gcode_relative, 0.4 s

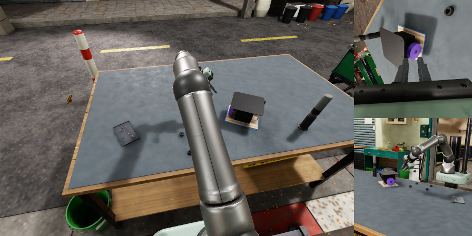R 659 -171 178, -23 -65 -72, 24 68 -69, 18. Base. Camera 12 135 694, 69 -13 -71, -18 -98 0

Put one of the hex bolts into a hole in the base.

G91 G1 X-7.0 Y61.2 Z-10.1 A5.1 B0.7 C6.1 S57.8
